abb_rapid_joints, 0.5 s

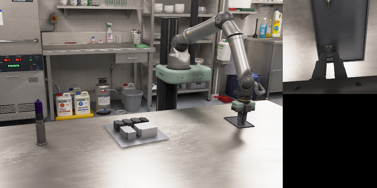R joints -16 60 -7 90 13 31 5, 591 105 21, 0 0 -100, 5 100 0, 13. Torso joints 584. Base. Camera 1750 -854 595, -90 31 -29, 32 95 2
MoveAbsJ [-15.9,59.5,-7.4,90.3,12.6,30.9,4.9], vmax, fine, tool0;
g_MoveTo 12.8;
Set_torso [584.0];
Set_base [0.0,0.0,0.0];

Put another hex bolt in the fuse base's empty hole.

MoveAbsJ [-13.7,56.2,-1.9,94.8,3.6,28.9,-12.3], vmax, fine, tool0;
g_MoveTo 10.2;
